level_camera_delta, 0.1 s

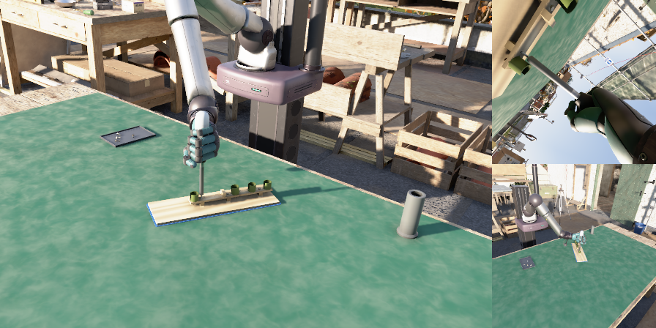R -116 445 917, -58 2 -82, 82 6 -58, 0, tips 35 65 102, 20 38 68, 6 37 68, -9 32 64, -22 31 61. Base. Camera 604, 2 44 90, 100 -5 0

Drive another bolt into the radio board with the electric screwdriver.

R500500501500500500500t498503498i501508488m500508489r498510492l501509488 B500500500
